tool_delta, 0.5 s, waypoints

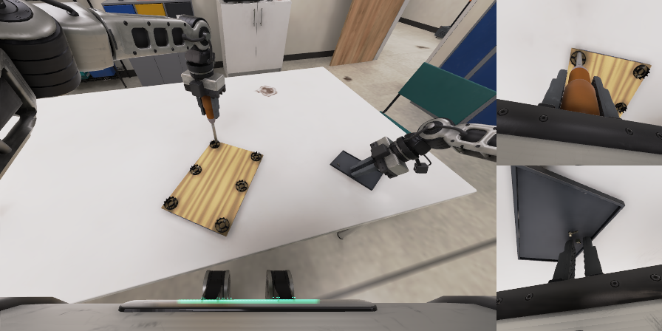R 362 450 327, -49 87 9, -17 0 -98, 13. L -125 322 473, 0 100 0, 92 0 -39, 37. Base. Head 0 52. Camera 470, 0 79 62, 100 0 0

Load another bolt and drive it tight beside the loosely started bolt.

R500500500500500500495 L500501501500500500490 E500499
